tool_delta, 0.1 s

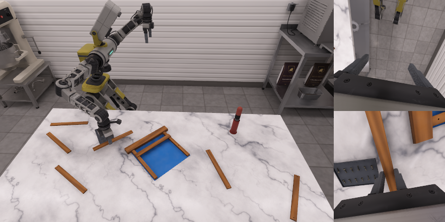R -365 935 811, 0 100 0, 56 0 -83, 26. L -145 567 1498, 0 100 0, 15 0 99, 110. Base. Camera 987, -1 65 76, 100 1 0

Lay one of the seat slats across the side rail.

R511505501500500498496 L498505502500500498500 B542500512
